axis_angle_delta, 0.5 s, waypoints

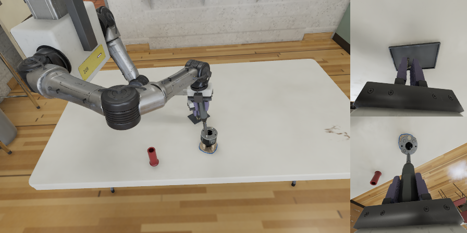R 592 -68 320, 14 -1 -99, 99 -2 14, 32. L 532 164 42, 0 0 -100, 88 48 0, 11. Base. Camera 669 -725 940, -20 67 -72, 97 23 -6

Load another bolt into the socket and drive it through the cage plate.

right position: 1.9 0.1 0.0; rotation: -0.03 1.00 0.01 5.7; gripper: 1.0
left position: 0.0 0.0 0.0; gripper: 1.2
base: 0.0 0.0 0.0
